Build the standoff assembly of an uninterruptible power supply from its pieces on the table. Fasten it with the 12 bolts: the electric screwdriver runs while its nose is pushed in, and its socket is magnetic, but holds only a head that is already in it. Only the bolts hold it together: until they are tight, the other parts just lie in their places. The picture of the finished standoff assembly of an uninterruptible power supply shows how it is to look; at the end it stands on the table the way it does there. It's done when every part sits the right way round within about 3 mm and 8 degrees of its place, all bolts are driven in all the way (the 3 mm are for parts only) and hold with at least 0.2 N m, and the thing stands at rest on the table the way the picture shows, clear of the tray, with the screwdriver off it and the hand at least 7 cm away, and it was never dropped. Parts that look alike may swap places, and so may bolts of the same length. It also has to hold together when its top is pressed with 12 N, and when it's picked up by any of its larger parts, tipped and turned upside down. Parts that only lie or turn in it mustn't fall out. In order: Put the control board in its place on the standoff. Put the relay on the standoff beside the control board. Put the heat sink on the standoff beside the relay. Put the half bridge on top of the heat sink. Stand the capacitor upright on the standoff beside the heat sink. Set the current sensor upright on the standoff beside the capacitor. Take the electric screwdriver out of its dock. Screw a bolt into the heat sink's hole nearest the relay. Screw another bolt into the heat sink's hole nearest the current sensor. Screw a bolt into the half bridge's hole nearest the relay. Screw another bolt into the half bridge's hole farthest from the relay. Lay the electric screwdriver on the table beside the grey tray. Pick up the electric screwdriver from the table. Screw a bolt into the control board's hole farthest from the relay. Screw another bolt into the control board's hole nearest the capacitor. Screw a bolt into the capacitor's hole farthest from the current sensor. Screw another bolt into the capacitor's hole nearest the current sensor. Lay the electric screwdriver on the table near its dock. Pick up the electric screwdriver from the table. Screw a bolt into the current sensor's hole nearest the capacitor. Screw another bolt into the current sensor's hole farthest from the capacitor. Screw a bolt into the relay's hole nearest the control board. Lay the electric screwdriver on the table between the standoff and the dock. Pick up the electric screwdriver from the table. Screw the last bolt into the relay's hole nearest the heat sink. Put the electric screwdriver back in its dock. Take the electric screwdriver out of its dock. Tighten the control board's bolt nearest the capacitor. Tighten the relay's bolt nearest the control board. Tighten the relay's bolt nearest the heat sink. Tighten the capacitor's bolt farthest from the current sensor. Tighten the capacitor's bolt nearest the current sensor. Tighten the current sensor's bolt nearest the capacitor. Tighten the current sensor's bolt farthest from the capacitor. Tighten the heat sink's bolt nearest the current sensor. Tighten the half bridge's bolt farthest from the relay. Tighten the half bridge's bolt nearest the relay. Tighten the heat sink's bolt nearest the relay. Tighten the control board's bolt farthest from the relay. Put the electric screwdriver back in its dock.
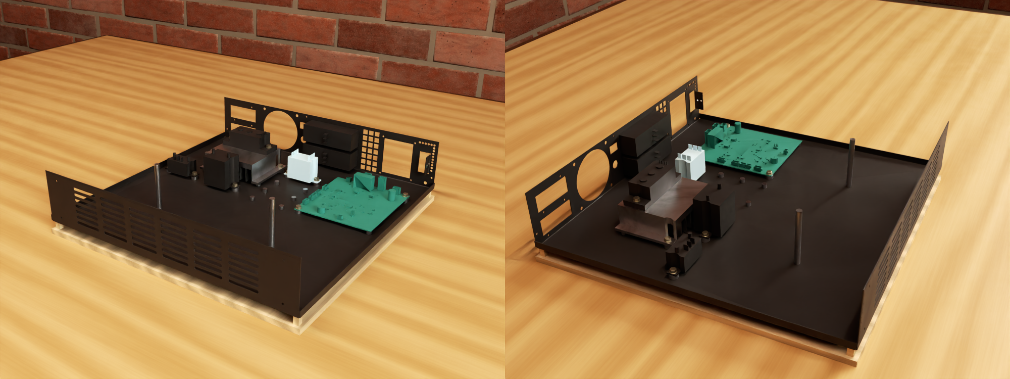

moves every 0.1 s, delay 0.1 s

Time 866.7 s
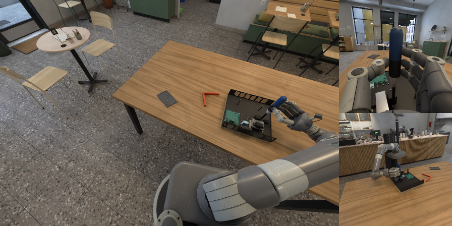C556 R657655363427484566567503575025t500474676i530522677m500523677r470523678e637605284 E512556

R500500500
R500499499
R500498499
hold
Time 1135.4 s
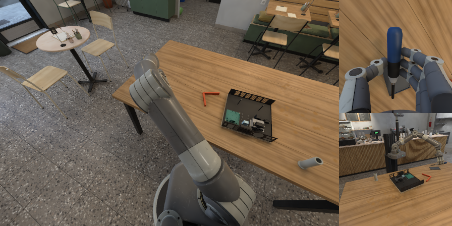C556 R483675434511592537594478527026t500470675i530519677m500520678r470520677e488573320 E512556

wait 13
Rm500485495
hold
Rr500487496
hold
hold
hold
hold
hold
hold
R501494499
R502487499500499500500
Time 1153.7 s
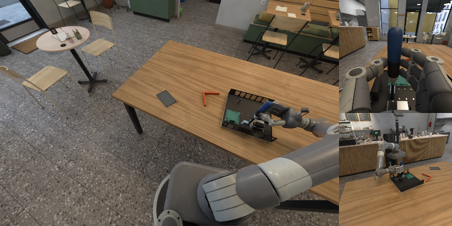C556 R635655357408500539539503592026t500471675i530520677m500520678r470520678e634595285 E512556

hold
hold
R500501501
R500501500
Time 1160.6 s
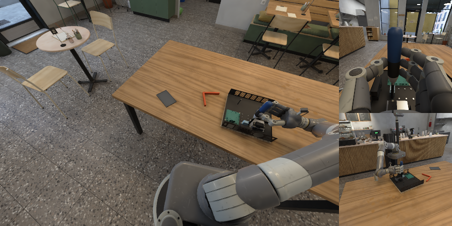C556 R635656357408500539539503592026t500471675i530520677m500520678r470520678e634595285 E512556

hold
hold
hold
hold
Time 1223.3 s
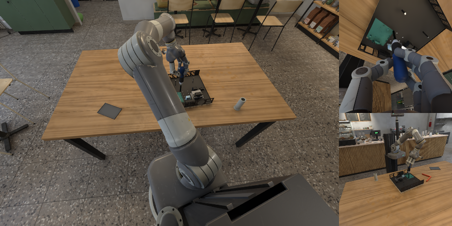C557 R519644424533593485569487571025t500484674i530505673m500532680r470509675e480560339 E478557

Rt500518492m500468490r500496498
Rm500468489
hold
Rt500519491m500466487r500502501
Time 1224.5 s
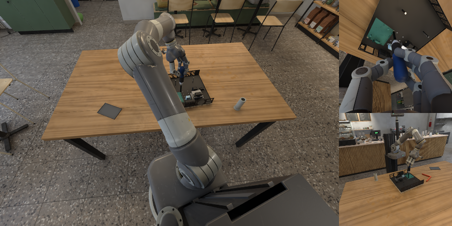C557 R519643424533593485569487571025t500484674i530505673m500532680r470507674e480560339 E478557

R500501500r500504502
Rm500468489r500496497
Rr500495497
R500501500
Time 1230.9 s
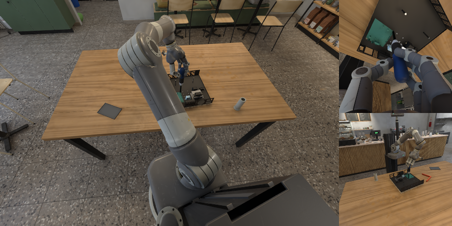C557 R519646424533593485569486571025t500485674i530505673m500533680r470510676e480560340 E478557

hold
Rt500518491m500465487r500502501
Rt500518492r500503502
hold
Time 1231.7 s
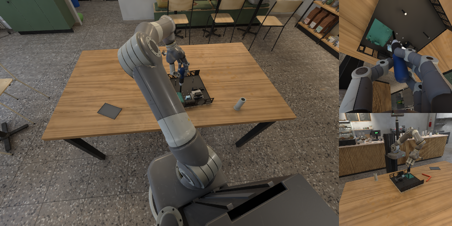C557 R519646424533593485569486571025t500485674i530505673m500533680r470508674e480560340 E478557

Rm500465488r500502502
Rr500503502
hold
Rm500467489r500496497
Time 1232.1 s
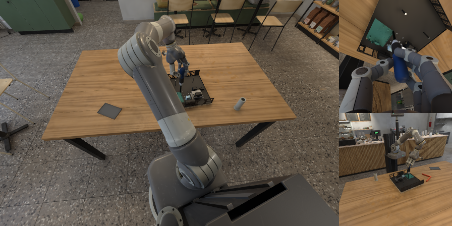C557 R519646424533593485569486571025t500485674i530505673m500533680r470510676e480560340 E478557

hold
Rt500517493r500496498
Rt500518492m500465488r500502502
Rm500465487r500503502
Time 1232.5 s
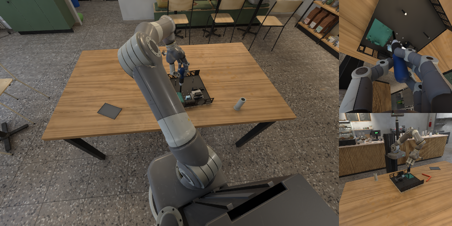C557 R519646424533593485569486571025t500485674i530505673m500533680r470508674e480560340 E478557

hold
Rt500517492m500467489r500496497
Rr500496497
Rt500517493r500496498
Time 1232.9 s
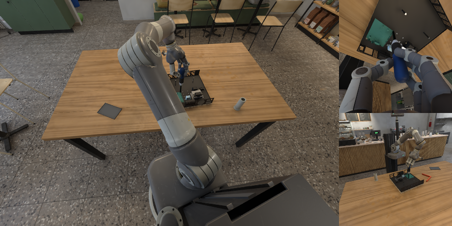C557 R519646424533593485569486571025t500485674i530505673m500533680r470509675e480560340 E478557

Rt500518492m500465488r500502502
Rm500465487r500503502
hold
Rt500517493m500467489r500496498
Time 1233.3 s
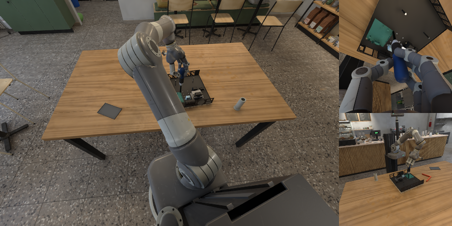C557 R519646424533593485569486571025t500485674i530505673m500533680r470510676e480560340 E478557

hold
hold
Rt500518491m500465487r500502501
hold
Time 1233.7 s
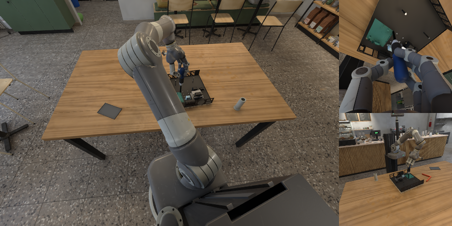C557 R519646424533593485569486571025t500484674i530505673m500533680r470508674e480560340 E478557

hold
Rt500518492
Rt500517493m500467489r500496498
hold
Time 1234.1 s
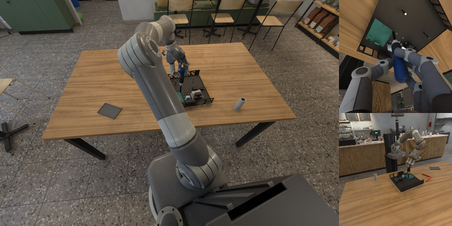C557 R519646424533593485569486571025t500485674i530505673m500533680r470510675e480560340 E478557

Rt500518492m500465487r500500501
Rr500502501
hold
hold
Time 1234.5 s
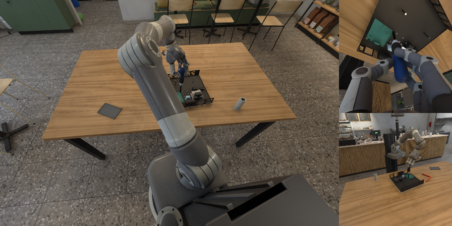C557 R519646424533593485569486571025t500485674i530505673m500533680r470509676e480560340 E478557

Rt500517493m500467489r500496498
hold
Rt500518492m500465488r500499500
Rr500502501
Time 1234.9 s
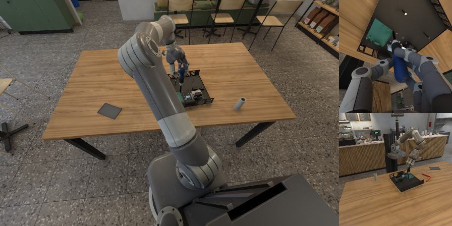C557 R519646424533593485569486571025t500484674i530505673m500533680r470508675e480560340 E478557

Rm500465487
hold
Rt500517493m500467489r500496498
hold
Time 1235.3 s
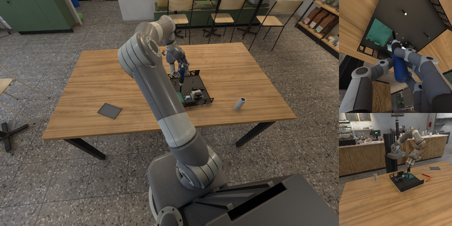C557 R519646424533593485569486571025t500485674i530505673m500533680r470510675e480560340 E478557

Rt500518492m500465488r500499500
Rm500465487r500502501
hold
hold
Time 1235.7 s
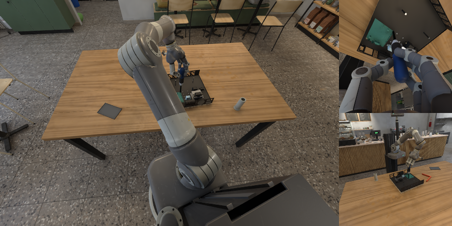C557 R519646424533593485569486571025t500485674i530505673m500533680r470509675e480560340 E478557

Rt500517493m500467489r500496498
R500502500
R500501500t500518492m500465488r500499500
R500499500m500465487r500502501
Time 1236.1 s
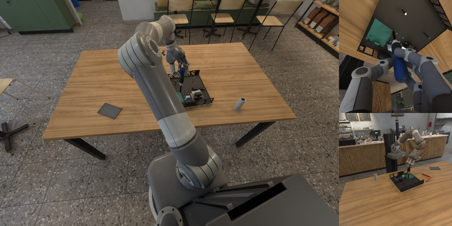C557 R519646424533593485569486571025t500484674i530505673m500533680r470508674e480560340 E478557

R500496500
R500491500
R500484499
R502478496500499499500t500518492m500468489r500496498
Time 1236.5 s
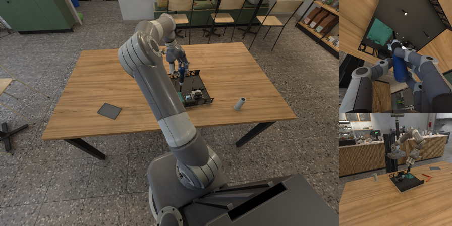C557 R519643424533593485569487571025t500484674i530505673m500532680r470509675e481560339 E478557

R503478490500498499500
R506479482501496499500m500466488r500499500
R508482475501494499500m500465487r500502501
R509490470500493499500t500519491r500503501
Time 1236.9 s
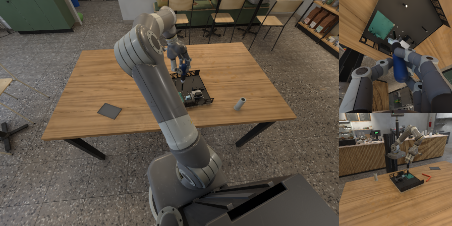C557 R521634418535593488566485574025t500484674i530505673m500532680r470508675e482553333 E478557

R509498472500493498500
R507503478500495498500
R504504485500497499500t500518492m500468489r500496498
R502505492
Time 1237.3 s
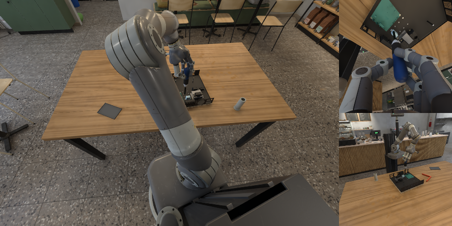C557 R525634407537592492559484579025t500484674i530505673m500532680r470510675e483544321 E478557

R500504497
Rm500465487r500502501
Rt500519491
hold
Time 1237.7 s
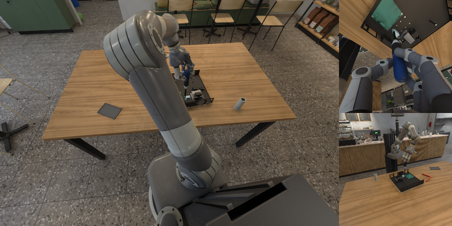C557 R525636406537592491558484580025t500484674i530505673m500532680r470508674e483543319 E478557

hold
Rt500518492m500468489r500496498
hold
Rm500466487r500500501
Rm500465487r500503501
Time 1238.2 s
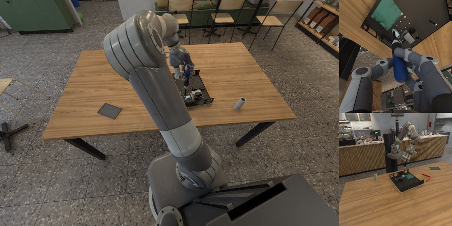C557 R525636406537592491558484580025t500484674i530505673m500532680r470508674e483543319 E478557

Rt500519491
Rr500501500
Rt500518492m500468489r500496498
hold
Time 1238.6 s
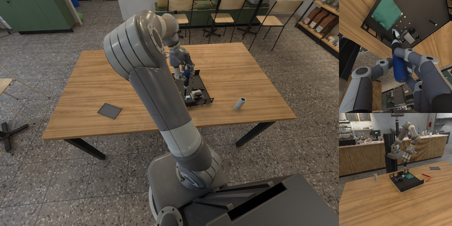C557 R525636406537592491558484580025t500484674i530505673m500532680r470510675e483543319 E478557

hold
Rm500465487r500502501
Rt500519491r500503502
hold
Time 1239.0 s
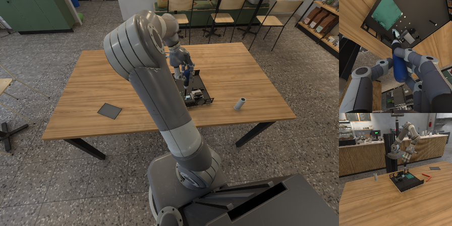C557 R525636406537592491558484580025t500484674i530505673m500532680r470508674e483543319 E478557

hold
Rt500518492m500468489r500496498
hold
hold
Rm500465487r500502501
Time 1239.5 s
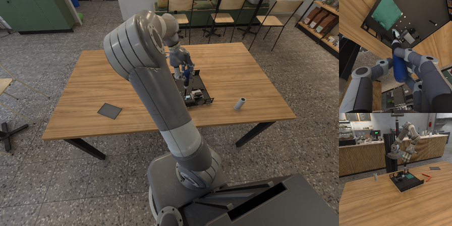C557 R525636406537592491558484580025t500484674i530505673m500532680r470507674e483543319 E478557

Rt500519491
hold
R500500500
R501502500499499500500t500518492m500468489r500497498
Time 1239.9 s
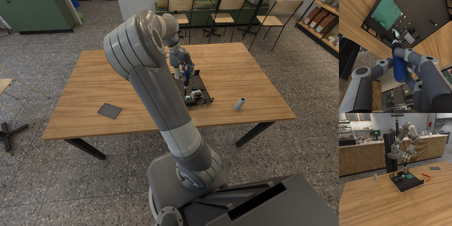C557 R525636406537592491558484580025t500484674i530505673m500532680r470509675e483543319 E478557

R501506500498499501500
R501510501m500466487r500500501
R502512501t500519491r500502501
R502510500
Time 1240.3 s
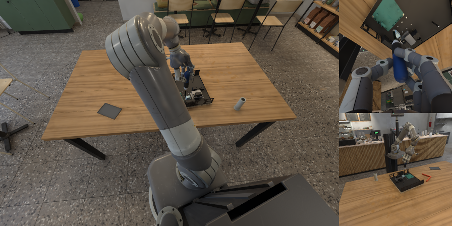C557 R525640406537593490558486581025t500484674i530505673m500532680r470509675e483545322 E478557

R502507500
R503505500t500518492m500468489r500496498
R503503500r500496498
R501502500e496504502
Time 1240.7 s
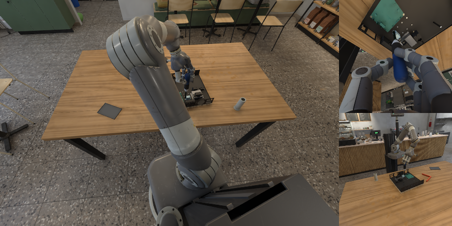C557 R526643406537592490558486581025t500484674i530505673m500532680r470508675e483546323 E478557

R500501500t500519491m500465487r500502501
R499501500r500503502
hold
Rt500518492m500468489r500497498
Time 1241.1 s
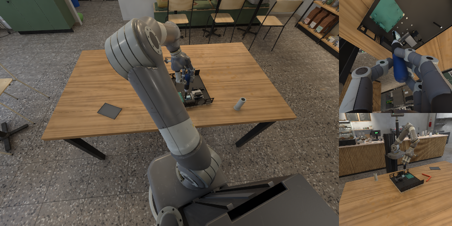C557 R526643406537593490558486581025t500484674i530505673m500532680r470509676e481546323 E478557

hold
hold
Rm500465488r500502502
Rt500519491m500465487r500503502
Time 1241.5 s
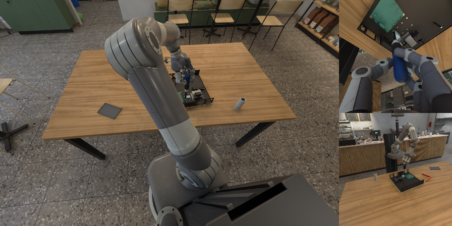C557 R526643406537593490558486581025t500484674i530505673m500532680r470507674e482546323 E478557

hold
Rt500518492m500468489r500497498
hold
hold
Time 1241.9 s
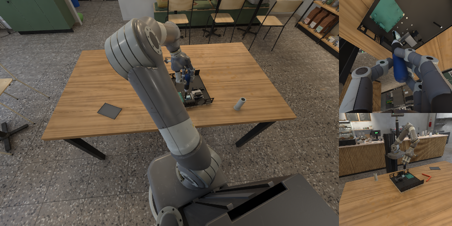C557 R526643406537593490558486581025t500484674i530505673m500532680r470508675e482546323 E478557

Rt500519491m500466487r500502501
Rr500503502
hold
Rt500518492m500468489r500497498
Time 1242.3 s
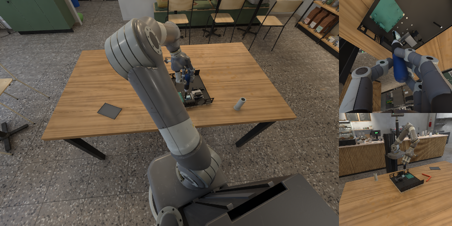C557 R526643406537593490558486581025t500484674i530505673m500532680r470510676e482546323 E478557

hold
Rr500496498
R500498499m500466488r500502502
R499497499t500519491r500503502
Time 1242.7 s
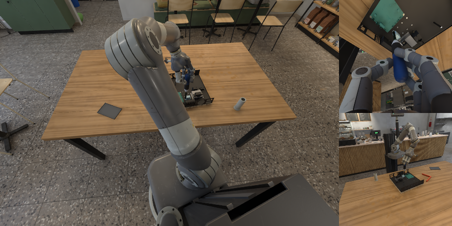C557 R526643406537593490558486581025t500484674i530505673m500532680r470508674e482546323 E478557

hold
R500497500t500518492m500468489r500497498
R501499500
hold
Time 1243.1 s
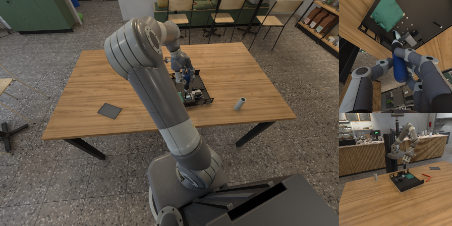C557 R526643406537593490558486581025t500484674i530505673m500532680r470508675e482546322 E478557

R500501500t500519491m500466487r500502501
R500501500r500503502
hold
Rt500518492m500468489r500497498
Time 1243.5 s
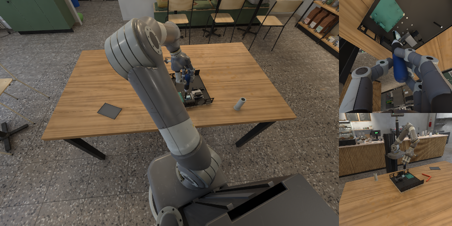C557 R526643406537593490558486581025t500484674i530505673m500532680r470509675e482546323 E478557

hold
Rr500496498
Rt500519491m500466487r500502501
Rr500503502
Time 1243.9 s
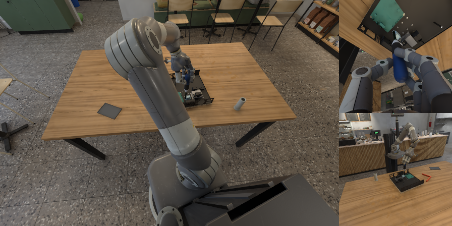C557 R526643406537593490558486581025t500484674i530505673m500532680r470507674e482546323 E478557

hold
hold
Rt500518492m500468489r500496498
hold
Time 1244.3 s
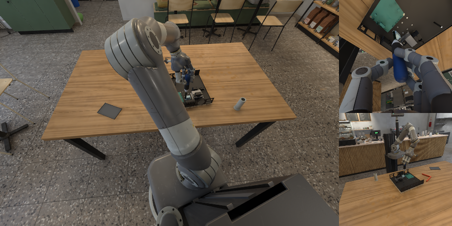C557 R526643406537593490558486581025t500484674i530505673m500532680r470510676e482546323 E478557

hold
Rt500519491m500466487r500502501
hold
hold
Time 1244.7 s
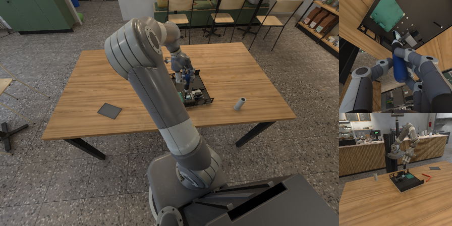C557 R526643406537593490558486581025t500484674i530505673m500532680r470508675e482546323 E478557

Rm500466488
R500500500t500518492m500468489r500497498
hold
R500501500
